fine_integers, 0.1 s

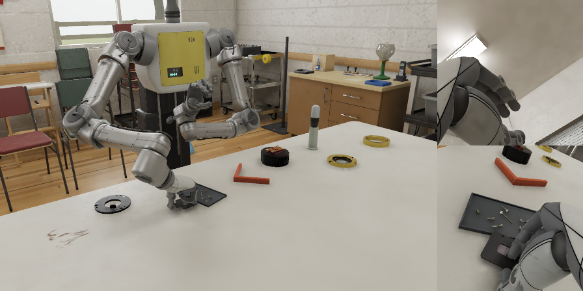R 570 -277 8, -24 8 -97, 3 100 7, 6, tips 17 34 122, 18 67 124, 7 47 80, -11 43 71. L 489 -113 323, 100 0 0, 0 0 -100, 26, tips 15 -30 134, 26 -71 136, 7 -72 135, -11 -43 71. Base. Camera 1480 -739 583, -78 52 -35, 56 83 -2
56984,-27748,790,-340,-28933,-1068,648,1699,3431,12229,1815,6730,12382,706,4669,7967,-1065,4328,7122,48919,-11288,32295,-12052,12099,-12074,2565,1512,-2955,13392,2553,-7122,13557,691,-7158,13511,-1096,-4337,7140,0,0,0

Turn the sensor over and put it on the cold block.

57049,-28370,663,-328,-28939,-1060,669,1728,3410,12232,1781,6700,12368,701,4675,7983,-1068,4332,7118,48919,-11291,32294,-12050,12099,-12071,2596,1558,-2934,13399,2577,-7123,13506,690,-7160,13468,-1095,-4337,7150,1,17,-1
